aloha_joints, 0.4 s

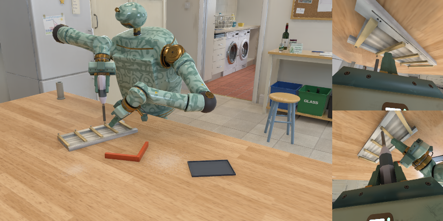R joints 127 7 -96 105 103 -78 86, 500 104 949, 39 33 -86, -63 77 0, 33. L joints 52 53 -40 117 108 -80 -9, 504 158 805, 15 -65 -74, 97 23 0, 0. Torso joints 178. Base. Camera 1323 1032 1286, -77 -55 -33, -58 81 1
[0.915, 0.932, -0.705, 2.036, 1.886, -1.389, -0.155, 0.00, 2.211, 0.127, -1.675, 1.835, 1.797, -1.358, 1.497, 0.30, 0.178, 0.000, 0.000, 0.000]

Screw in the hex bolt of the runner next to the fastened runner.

[0.895, 0.924, -0.708, 2.026, 1.865, -1.374, -0.173, 0.00, 2.207, 0.134, -1.682, 1.861, 1.770, -1.350, 1.519, 0.21, 0.178, 0.000, 0.000, 0.000]
